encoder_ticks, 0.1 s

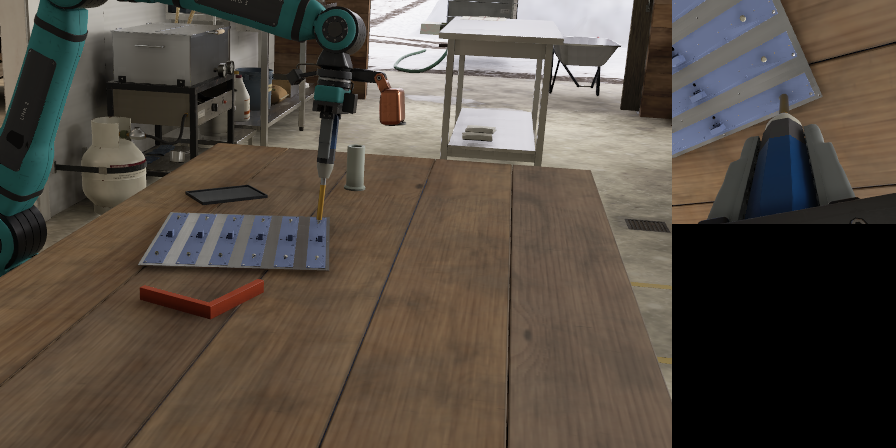R joints 18 16 86 -10 80 -1, 760 -266 143, -9 -15 -99, 25 95 -16, 31. Base. Camera 712 -1942 502, 4 96 -29, 100 -3 3
2252,2228,3030,1936,2956,2035,31,0,0,2048

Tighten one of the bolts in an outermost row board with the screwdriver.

2255,2227,3031,1935,2955,2033,0,0,0,2048
